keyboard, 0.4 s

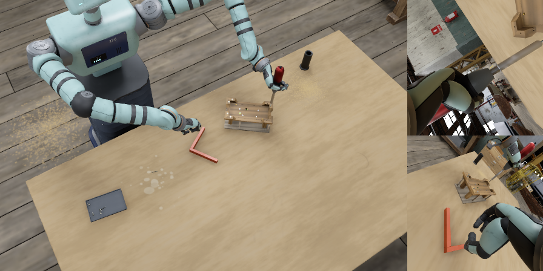R -51 1365 842, 0 100 0, 93 0 36, 5, tips 14 27 90, 15 52 92, 5 36 62. L 335 1257 992, 92 29 -24, 23 6 97, 0, tips 13 -34 102, 18 -39 103, 5 -34 100. Base. Camera 1492, 0 86 52, 100 0 0

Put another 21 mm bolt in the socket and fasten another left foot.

R> x1 L> d1 f2
